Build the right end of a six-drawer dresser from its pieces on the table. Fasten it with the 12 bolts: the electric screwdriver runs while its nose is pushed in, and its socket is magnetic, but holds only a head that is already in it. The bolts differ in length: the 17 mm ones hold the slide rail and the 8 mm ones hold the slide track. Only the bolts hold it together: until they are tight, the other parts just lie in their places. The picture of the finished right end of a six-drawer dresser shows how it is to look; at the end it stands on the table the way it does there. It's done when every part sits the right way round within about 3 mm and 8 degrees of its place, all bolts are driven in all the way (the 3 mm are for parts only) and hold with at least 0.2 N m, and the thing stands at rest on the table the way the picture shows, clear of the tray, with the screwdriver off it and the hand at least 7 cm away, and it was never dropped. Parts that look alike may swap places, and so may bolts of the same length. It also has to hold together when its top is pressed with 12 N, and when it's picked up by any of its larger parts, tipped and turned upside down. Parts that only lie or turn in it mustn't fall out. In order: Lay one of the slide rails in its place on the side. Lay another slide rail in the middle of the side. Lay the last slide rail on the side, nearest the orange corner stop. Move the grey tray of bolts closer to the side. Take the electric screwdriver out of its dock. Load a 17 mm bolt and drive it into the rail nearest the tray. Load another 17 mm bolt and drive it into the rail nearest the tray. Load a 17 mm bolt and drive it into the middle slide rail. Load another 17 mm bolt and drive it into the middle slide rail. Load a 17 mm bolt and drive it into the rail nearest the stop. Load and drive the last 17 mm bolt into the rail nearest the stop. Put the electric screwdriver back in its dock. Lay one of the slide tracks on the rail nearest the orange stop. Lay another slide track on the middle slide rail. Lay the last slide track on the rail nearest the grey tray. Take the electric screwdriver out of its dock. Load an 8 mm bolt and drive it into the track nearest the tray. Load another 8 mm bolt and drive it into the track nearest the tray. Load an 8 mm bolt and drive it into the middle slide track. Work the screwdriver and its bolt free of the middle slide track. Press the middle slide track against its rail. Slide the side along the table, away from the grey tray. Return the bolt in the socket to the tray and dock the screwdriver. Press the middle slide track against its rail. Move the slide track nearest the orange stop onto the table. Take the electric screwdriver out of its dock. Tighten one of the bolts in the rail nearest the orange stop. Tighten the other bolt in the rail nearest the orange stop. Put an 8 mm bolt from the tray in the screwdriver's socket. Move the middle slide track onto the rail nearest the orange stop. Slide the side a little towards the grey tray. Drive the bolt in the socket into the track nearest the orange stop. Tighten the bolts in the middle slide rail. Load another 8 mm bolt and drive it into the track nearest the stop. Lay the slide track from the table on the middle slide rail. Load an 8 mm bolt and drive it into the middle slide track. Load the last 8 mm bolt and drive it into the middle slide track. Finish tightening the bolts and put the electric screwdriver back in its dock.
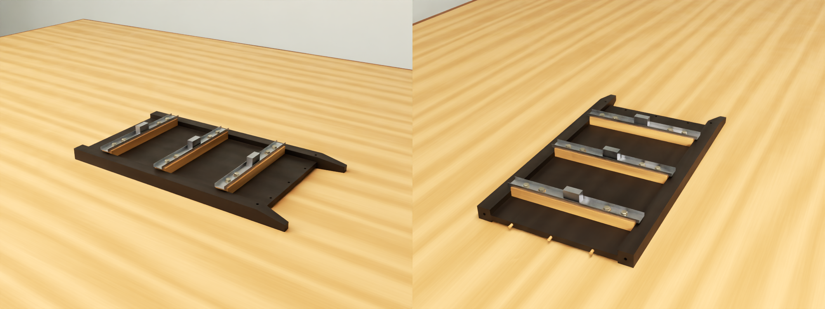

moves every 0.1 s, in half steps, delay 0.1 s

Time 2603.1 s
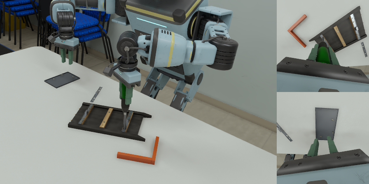C530 R420653575500600500408500539030e403593650 L495638473501600500447500585031e571586474

hold
hold
hold
hold
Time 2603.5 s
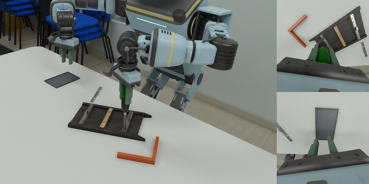C530 R420653575500600500408500539030e403593650 L495638473501600500447500585031e571586474

hold
hold
hold
hold
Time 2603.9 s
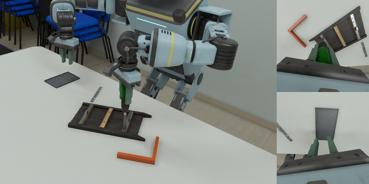C530 R420653575500600500408500539030e403593650 L495638473501600500447500585031e571586474

hold
hold
hold
hold
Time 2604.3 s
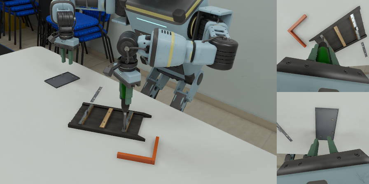C530 R420653575500600500408500539030e403593650 L495638473501600500447500585031e571586474

hold
hold
hold
hold
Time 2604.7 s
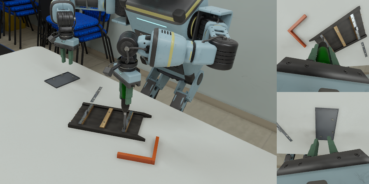C530 R420653575500600500408500539030e403593650 L495638473501600500447500585031e571586474

hold
hold
hold
hold
